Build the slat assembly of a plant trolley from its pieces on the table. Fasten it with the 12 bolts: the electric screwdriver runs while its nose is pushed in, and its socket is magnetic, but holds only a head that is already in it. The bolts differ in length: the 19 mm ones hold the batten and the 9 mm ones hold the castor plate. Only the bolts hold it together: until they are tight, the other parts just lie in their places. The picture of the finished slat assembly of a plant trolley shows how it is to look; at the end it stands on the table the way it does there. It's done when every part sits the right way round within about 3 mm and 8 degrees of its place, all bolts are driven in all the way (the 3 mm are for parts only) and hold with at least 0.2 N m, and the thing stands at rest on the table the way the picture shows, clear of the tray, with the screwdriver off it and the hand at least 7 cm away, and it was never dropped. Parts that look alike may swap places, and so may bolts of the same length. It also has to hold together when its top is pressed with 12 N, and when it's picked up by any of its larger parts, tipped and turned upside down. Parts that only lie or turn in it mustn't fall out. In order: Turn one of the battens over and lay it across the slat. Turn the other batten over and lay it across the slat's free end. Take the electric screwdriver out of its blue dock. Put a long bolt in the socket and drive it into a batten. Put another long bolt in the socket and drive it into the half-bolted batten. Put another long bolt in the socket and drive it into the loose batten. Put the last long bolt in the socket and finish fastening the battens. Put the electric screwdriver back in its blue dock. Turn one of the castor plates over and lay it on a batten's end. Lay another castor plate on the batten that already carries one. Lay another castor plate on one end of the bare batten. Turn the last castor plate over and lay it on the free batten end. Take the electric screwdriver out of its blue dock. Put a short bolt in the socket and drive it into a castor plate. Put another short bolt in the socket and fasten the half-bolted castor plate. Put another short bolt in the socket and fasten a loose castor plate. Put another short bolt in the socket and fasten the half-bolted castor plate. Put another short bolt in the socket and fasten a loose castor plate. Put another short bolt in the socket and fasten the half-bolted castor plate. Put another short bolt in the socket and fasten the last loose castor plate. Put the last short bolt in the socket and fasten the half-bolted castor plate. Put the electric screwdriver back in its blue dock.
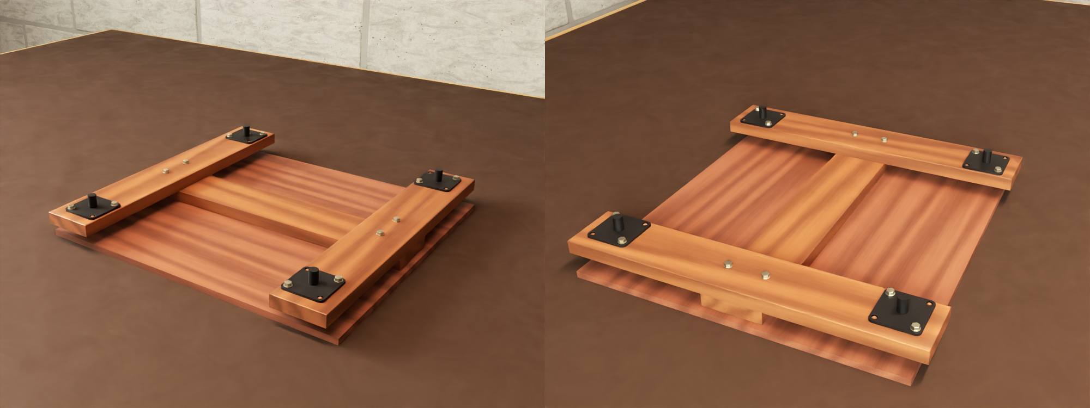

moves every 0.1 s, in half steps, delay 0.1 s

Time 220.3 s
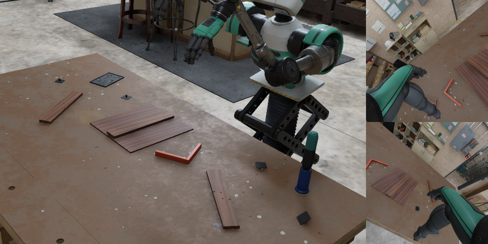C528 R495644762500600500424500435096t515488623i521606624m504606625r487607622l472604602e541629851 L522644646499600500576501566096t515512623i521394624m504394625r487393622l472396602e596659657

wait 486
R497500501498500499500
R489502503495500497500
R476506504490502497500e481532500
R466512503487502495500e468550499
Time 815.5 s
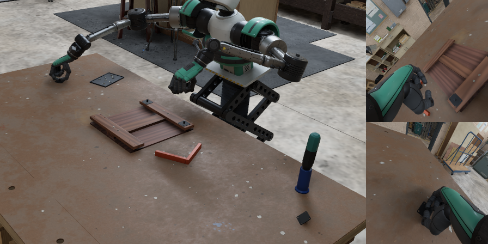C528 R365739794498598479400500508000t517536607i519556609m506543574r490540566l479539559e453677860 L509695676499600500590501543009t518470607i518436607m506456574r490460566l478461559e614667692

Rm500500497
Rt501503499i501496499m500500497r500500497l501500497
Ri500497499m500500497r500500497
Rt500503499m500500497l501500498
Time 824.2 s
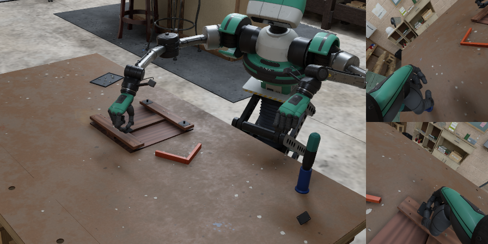C528 R458724653516598488438500421000t518535606i519554608m506544566r490542559l479541553e493675759 L595695612499600499575501566009t518470607i518436607m506456574r490460566l478461559e692667656

hold
hold
hold
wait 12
R511500493499500502500
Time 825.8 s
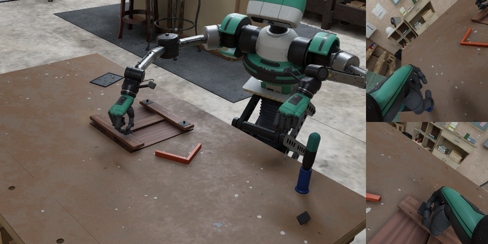C528 R458726653516598487438500421000t518535606i519554608m506544566r490542559l479541553e493675759 L595695612499600499575501566009t518470607i518436607m506456574r490460566l478461559e692667656

R527502481
R540506473497502501500
R544508470496502502500
R532514477
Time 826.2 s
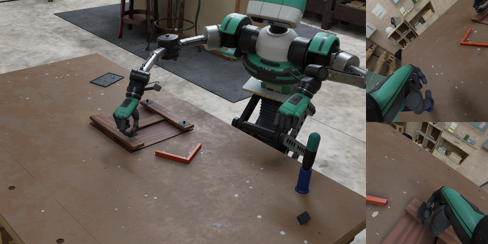C528 R464726649515598486437498422000t518535606i519554608m506544566r490542559l479541553e494676758 L595695612499600499575501566009t518470607i518436607m506456574r490460566l478461559e692667656

R515520486
R503518495
R501510498e501496498
R500504500
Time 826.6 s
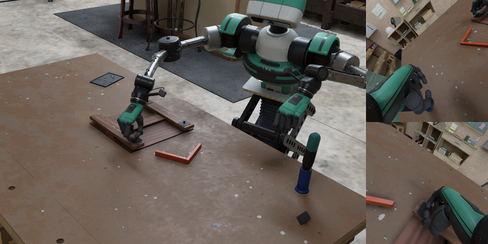C528 R467730646514598485437497422000t518535606i519554608m506544566r490542559l479541553e495678756 L595695612499600499575501566009t518470607i518436607m506456574r490460566l478461559e692667656

R499502502
hold
R498502503
hold
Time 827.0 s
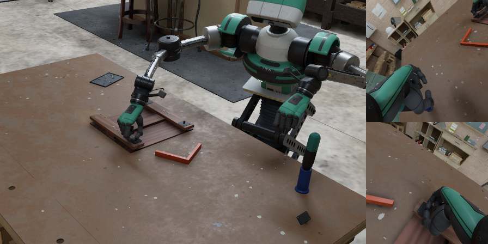C528 R467731646514598485437497422000t518535606i519554608m506544566r490542559l479541553e495677756 L595695612499600499575501566009t518470607i518436607m506456574r490460566l478461559e692667656

R498502499
hold
R502500497
hold
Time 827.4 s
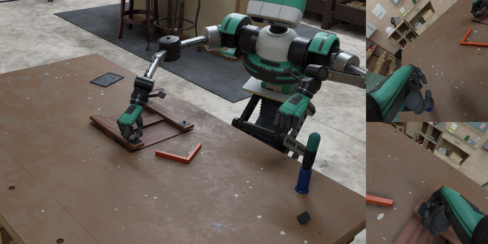C528 R467731646514598485438497422000t518536606i519554608m506544566r490542559l479541553e495677755 L595695612499600499575501566009t518470607i518436607m506456574r490460566l478461559e692667656

R503498499
R503500502
R502500504
R501500503
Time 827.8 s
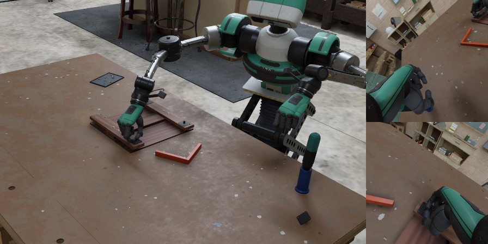C528 R467731646514598485437497422000t517536606i519554608m506544566r490542559l479541553e495677755 L595695612499600499575501566009t518470607i518436607m506456574r490460566l478461559e692667656

R500500500
Rt500501500i500499500
R500498500t500499500i500501500
hold
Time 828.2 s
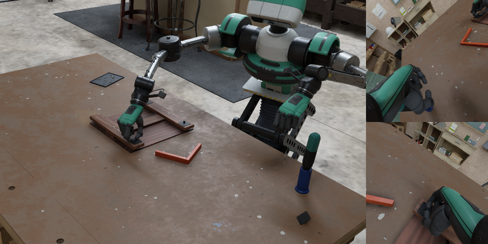C528 R467731646514598485437497422000t517535606i519555608m506544566r490542559l479541553e495677755 L595695612499600499575501566009t518470607i518436607m506456574r490460566l478461559e692667656

Rt500498500i500502500
Rt500497501i500502500
Rt500496501i499504500
Rt500496500i499507500m500499504r500499503l500499503
Rt500499500m500499505r500500503l500499502
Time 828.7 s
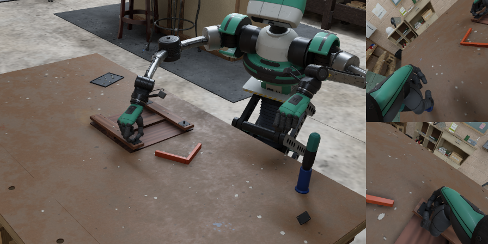C528 R467731646514598485438497422004t517532607i518558608m506544566r490542559l479541554e495677755 L595695612499600499575501566009t518470607i518436607m506456574r490460566l478461559e692667656

Rm500500506r500499505l500499504
Rm500500504r500499504l500499504
hold
Rr500500502
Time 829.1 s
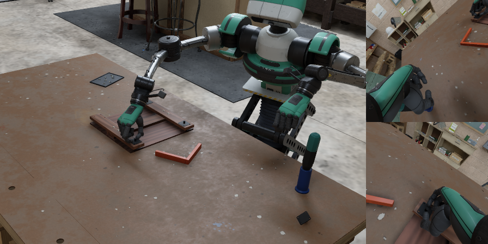C528 R467731646514598485437497422008t517531607i518564608m506544573r490541564l479539558e495677755 L595695612499600499575501566009t518470607i518436607m506456574r490460566l478461559e692667656

Rm500500501r500500501
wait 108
R500498500 L500498500
R500482500 L502482497500502500500
R499462502 L508458491500506500500
R507438511501498503500 L516432481502508501500
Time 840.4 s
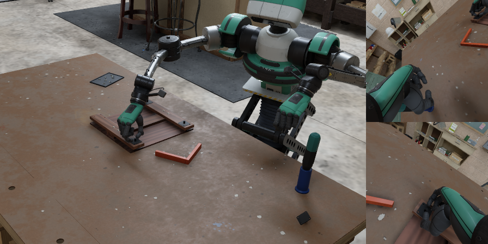C528 R467729646514598485437497422008t517531607i518564608m506543574r490540566l479539559e495677755 L595692612499600499576501565009t518470607i518436607m506456574r490460566l478461559e691667656

R521426524502492504500 L522414471502512501500
R535428542506486506500 L536422456503514502500
R548438559508482507500 L549444438503514502500
R555446568508482510500e485472568 L560466424502512501500
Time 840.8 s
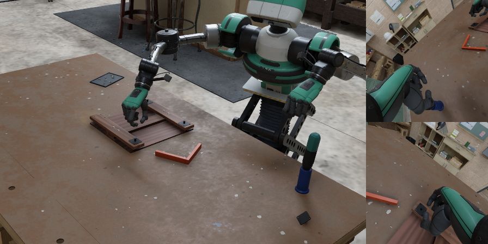C528 R471716651512598487442496419008t517531607i518564608m506543574r490540566l479539559e492672761 L600678606499600501581501559009t518470607i518436607m506456574r490460566l478461559e689664655

R554448570508480510500 L563472419502512501500
R554452570509480508500 L564476420502512501500
R555454568508480507500 L561478422502512501500
R552454564508480507500 L549478438500514500500
